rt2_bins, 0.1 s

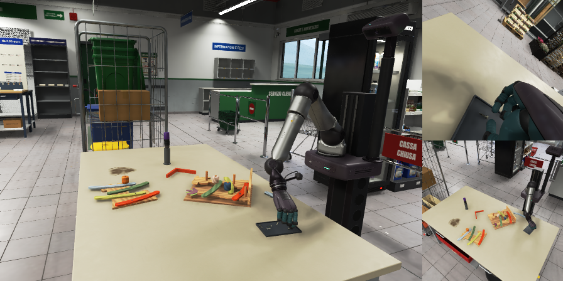R 522 283 16, 1 4 -100, 15 99 4, 4, tips 18 33 107, 18 61 108, 7 43 74, -10 40 66, -21 39 59. Base. Camera 1203 1105 573, -38 -90 -22, -92 39 3

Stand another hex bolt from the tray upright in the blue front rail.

0 128 128 128 128 128 128 242 128 128 128 128 128 128 128 128 128 128 128 128 128 128 128 128 128 128
